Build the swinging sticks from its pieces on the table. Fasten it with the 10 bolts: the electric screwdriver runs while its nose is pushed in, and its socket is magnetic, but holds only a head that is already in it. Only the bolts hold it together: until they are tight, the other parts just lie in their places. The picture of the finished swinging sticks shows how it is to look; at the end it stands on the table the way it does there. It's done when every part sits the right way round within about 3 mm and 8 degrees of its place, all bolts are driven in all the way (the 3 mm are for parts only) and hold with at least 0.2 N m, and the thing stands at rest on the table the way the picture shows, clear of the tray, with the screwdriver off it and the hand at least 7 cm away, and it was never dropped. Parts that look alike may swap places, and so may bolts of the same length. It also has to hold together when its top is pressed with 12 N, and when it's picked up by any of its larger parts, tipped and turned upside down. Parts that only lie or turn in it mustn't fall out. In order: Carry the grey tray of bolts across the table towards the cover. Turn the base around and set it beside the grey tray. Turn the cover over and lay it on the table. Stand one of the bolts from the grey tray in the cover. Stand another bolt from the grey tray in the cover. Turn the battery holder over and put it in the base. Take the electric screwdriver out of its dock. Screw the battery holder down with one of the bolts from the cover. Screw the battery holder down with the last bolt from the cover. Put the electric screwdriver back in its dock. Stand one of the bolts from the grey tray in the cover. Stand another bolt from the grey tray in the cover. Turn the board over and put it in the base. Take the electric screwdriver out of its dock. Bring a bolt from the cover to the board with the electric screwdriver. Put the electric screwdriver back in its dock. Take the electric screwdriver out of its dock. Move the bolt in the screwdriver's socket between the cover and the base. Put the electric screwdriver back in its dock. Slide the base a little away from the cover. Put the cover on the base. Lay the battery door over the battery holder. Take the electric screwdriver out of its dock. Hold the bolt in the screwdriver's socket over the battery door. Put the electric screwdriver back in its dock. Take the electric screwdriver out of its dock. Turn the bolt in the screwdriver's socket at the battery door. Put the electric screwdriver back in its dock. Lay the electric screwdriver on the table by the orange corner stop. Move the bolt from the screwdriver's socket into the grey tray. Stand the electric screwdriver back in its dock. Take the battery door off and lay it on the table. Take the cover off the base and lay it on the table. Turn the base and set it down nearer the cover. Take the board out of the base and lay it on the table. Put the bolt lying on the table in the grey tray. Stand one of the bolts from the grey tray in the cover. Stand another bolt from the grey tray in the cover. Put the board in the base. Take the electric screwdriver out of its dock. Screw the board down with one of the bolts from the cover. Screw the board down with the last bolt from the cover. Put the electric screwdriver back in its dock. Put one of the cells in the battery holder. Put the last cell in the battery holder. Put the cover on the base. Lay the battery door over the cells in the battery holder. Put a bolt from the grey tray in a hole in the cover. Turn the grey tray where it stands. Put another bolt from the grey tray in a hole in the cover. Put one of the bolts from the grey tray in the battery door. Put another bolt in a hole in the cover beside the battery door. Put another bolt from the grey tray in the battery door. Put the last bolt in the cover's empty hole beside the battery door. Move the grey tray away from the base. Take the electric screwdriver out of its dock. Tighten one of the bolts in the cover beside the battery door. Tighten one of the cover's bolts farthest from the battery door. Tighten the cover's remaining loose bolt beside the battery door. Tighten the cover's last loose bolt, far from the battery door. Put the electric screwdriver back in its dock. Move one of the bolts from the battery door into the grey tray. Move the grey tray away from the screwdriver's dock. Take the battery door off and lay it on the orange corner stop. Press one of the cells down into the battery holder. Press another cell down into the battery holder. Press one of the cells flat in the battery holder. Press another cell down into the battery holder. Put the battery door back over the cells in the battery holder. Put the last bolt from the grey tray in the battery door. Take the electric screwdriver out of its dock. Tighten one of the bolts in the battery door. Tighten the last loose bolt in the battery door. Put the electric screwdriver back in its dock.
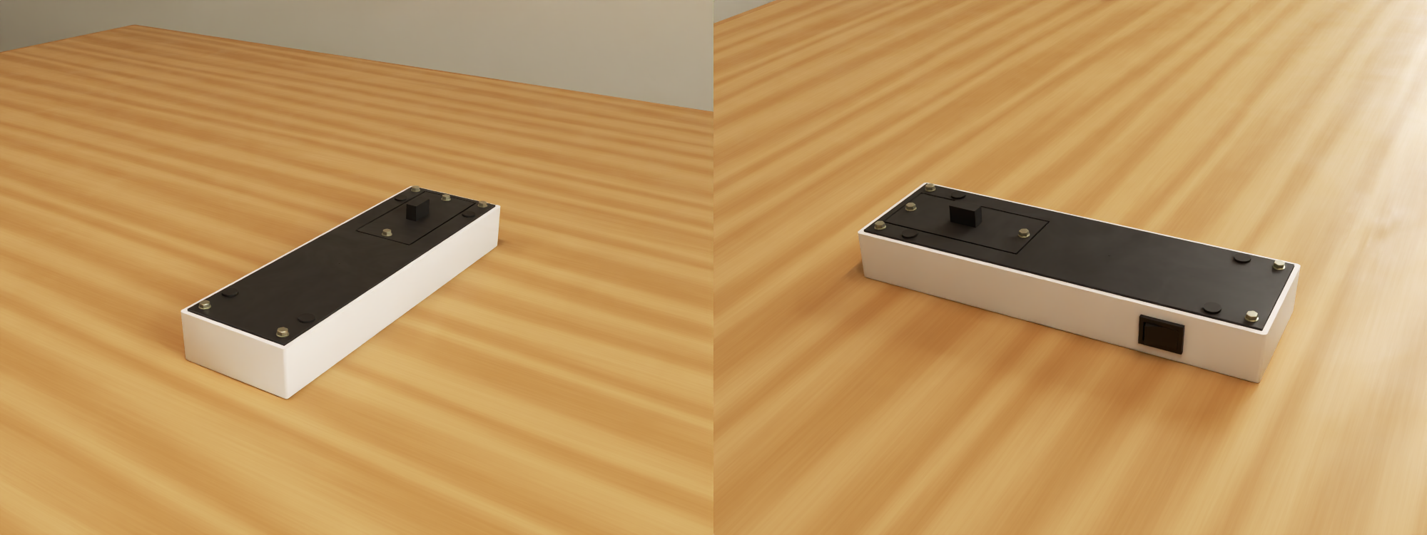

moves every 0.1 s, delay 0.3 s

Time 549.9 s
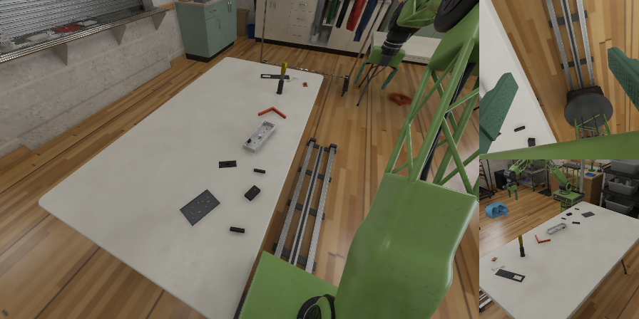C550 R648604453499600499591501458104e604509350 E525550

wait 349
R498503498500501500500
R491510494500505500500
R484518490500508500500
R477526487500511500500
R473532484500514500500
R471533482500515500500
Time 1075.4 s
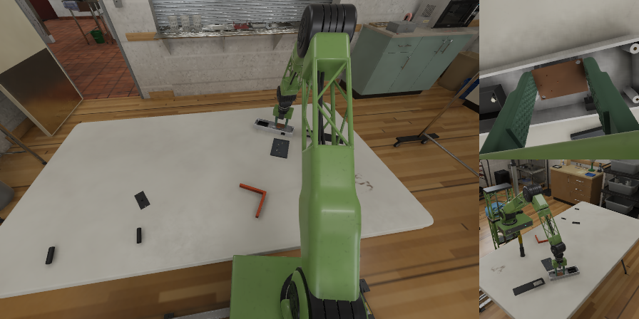C548 R565681490507599515593499463052e556532401 E502548

R499504500
R499505500
R499506500
hold
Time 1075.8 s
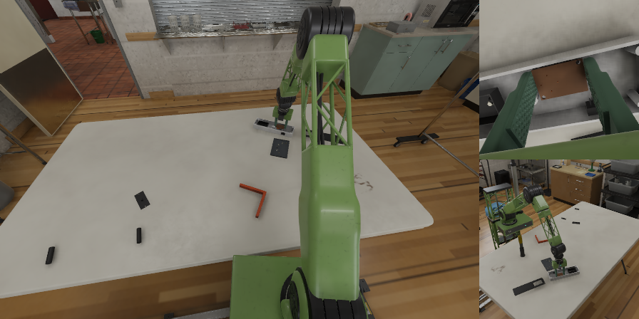C548 R565683490507599515593499463052e556534402 E502548

R500501499
hold
hold
hold
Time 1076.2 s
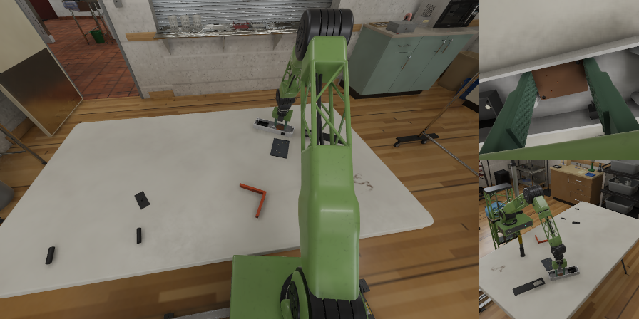C548 R565685490507599516593499462052e556535403 E502548

hold
hold
hold
hold
hold
hold
hold
hold
hold
hold
hold
hold
hold
hold
hold
hold
hold
hold
hold
hold
hold
hold
hold
hold
hold
hold
hold
hold
hold
hold
hold
hold
hold
hold
hold
hold
hold
hold
hold
hold
hold
hold
hold
hold
hold
hold
hold
hold
hold
hold
hold
hold
hold
hold
hold
hold
hold
hold
hold
hold
hold
hold
hold
hold
hold
hold
hold
hold
hold
hold
hold
hold
hold
hold
R500501500
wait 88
R500501500500500500515
R500501500500500500506
hold
hold
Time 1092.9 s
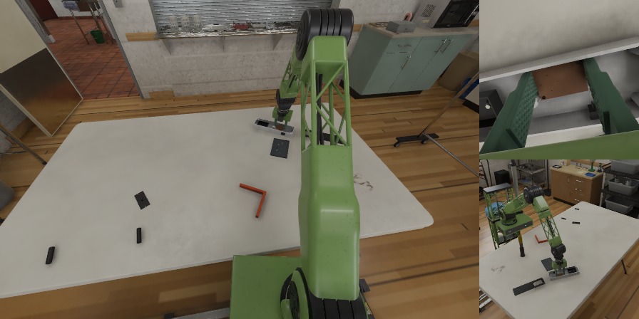C548 R565685490507599516593500462052e556535403 E502548

hold
R501492499
R502480499
R503470491499499500500
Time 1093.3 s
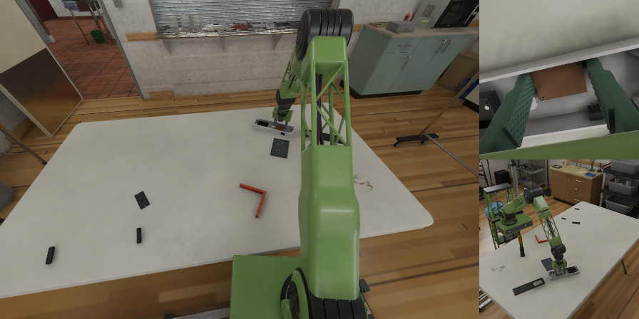C548 R565685490507599516593500462058e556535403 E502548

R503468480498498500500
R505470468497497500500
R506473459496497500500
R506477454496497501500
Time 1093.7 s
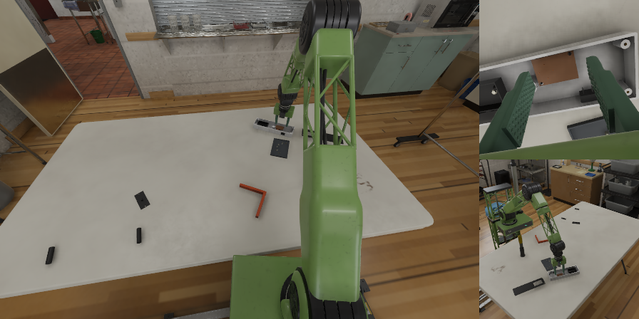C548 R566676487507599515593499463058e557529399 E502548

R506478452496496501500
R506479452496496501500
R506478452495496500500
R506477453495496500500
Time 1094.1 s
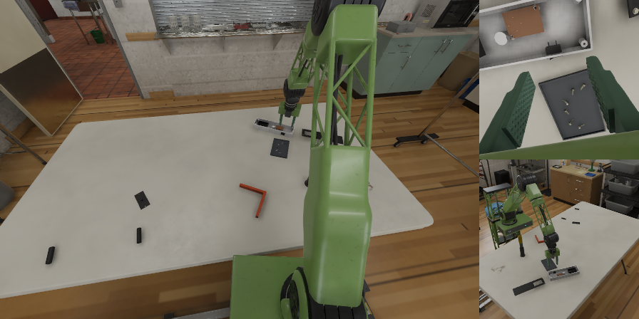C548 R568664468505599511595498468058e559515387 E502548

R507478453495496501505
R508479453495496501500
R508480453496496501500
R509478452496497501497
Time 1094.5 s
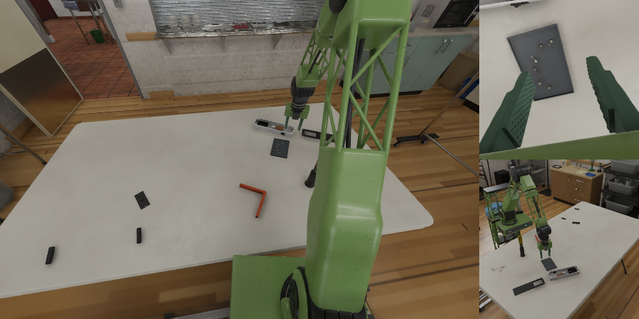C548 R571655447504600505597497474058e560502373 E502548

R510475453495497501500
R511476453495496501500
R511477450495496501500
R510478449495496501500
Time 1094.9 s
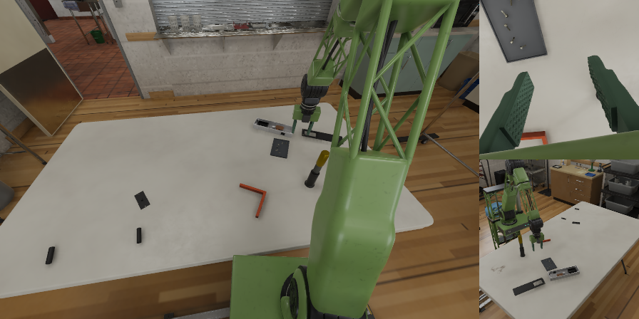C548 R575645426503600500598497480060e563491357 E502548

R510480449496496502500
R510480450496496502500
R510479452496496501500
R509479455496496501500
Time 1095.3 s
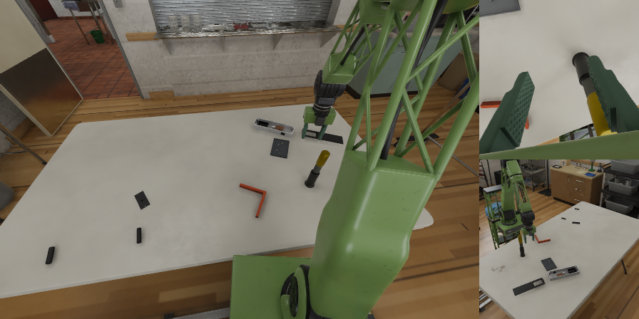C548 R580635404501600494599498486060e565480340 E502548

R508479459496497501500
R505482466496498501500
R503488476497498501500
R502494486
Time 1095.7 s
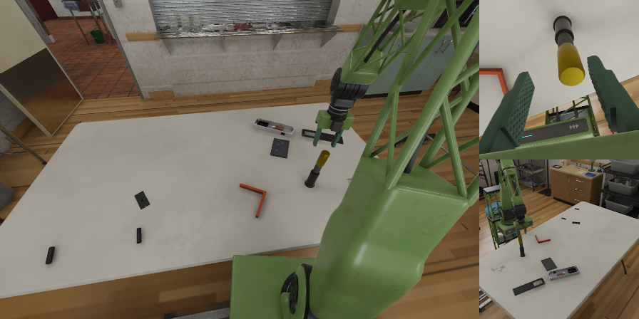C548 R584626383500599489600499492060e565472322 E502548

R501497493
hold
hold
R500500500
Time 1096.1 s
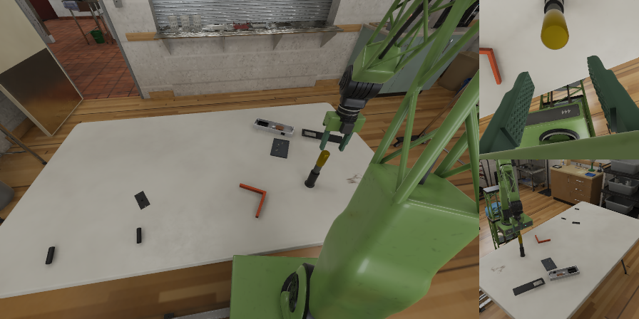C548 R585621374499599486600500495060e564469311 E502548

hold
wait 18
R501504502
R501514505499500500500
R502524509
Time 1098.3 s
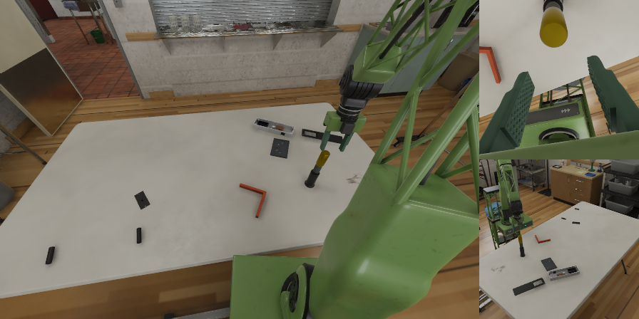C548 R585621373499599486600500495060e564469310 E502548

R501531511
R501533509500499500500
R500530506
R500526503
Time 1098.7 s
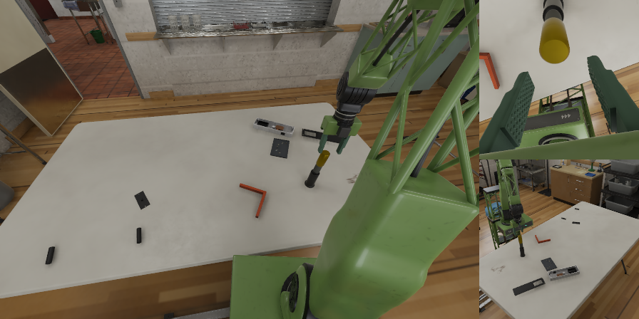C548 R586629376499599485600500495060e566471317 E502548

R499525501
R500523500
R500517500
R500512499
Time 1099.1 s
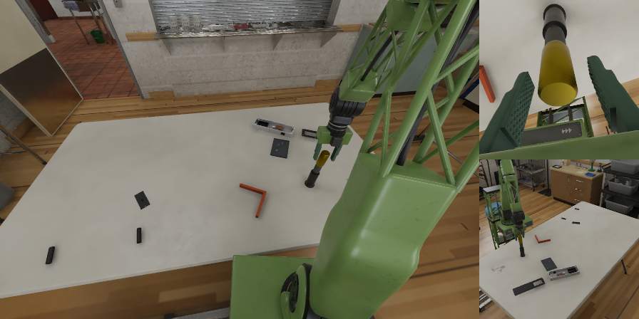C548 R586642378499599485600500495060e570477331 E502548

R500508500
R501505500
hold
hold
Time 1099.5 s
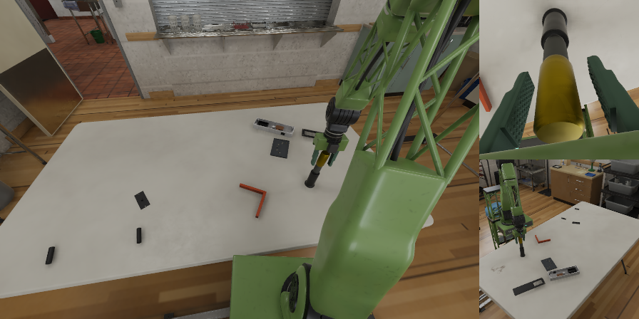C548 R586649378499599485600500495060e572481339 E502548

R500500500500500500460
R500500500500500500460
R500500500500500500460
R500500500500500500460
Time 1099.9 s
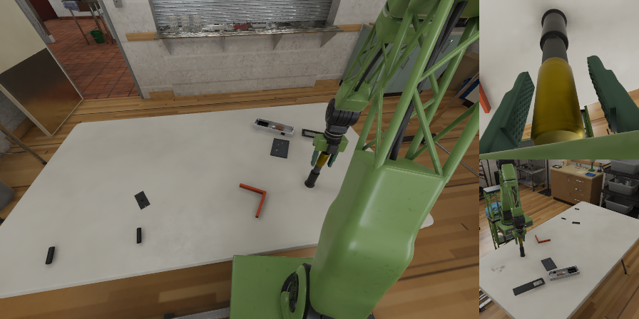C548 R586650378499599485600500495060e573482340 E502548

R500500500500500500490
R501500500500500500490
R502499500500500499490
R502499500500500499490
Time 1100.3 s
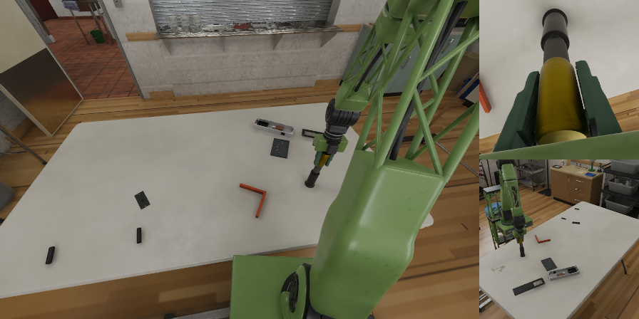C548 R586650378499599485600501495035e573482340 E502548

R502499500500500498490
hold
hold
hold
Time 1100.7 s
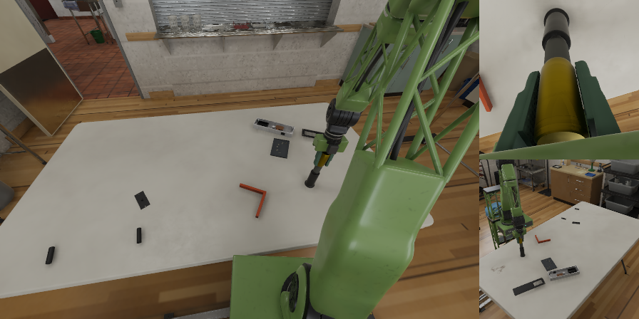C548 R586650378497599485600502496035e573482340 E502548

hold
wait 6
R502493500
R501481501
R500467501
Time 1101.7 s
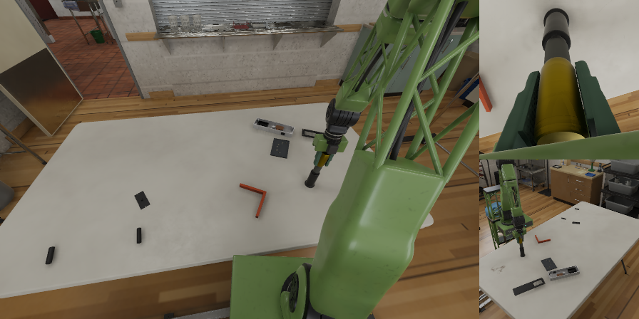C548 R586650378498599485600502496035e573482340 E502548

R499456500
R500451500
R501452502500501501500
R503462511500503500500
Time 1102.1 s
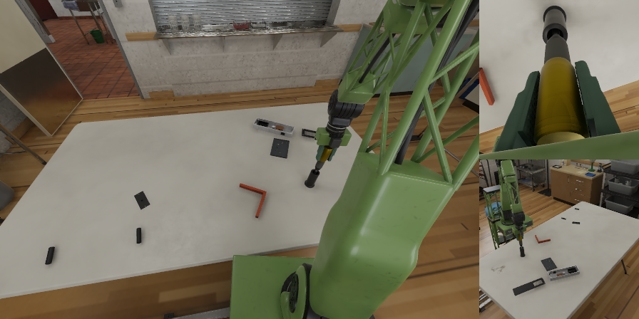C548 R586640378499599485600500496035e570478333 E502548

R505480526500505500500
R506496540500507500500
R508506548500509500500
R509509551501510500500
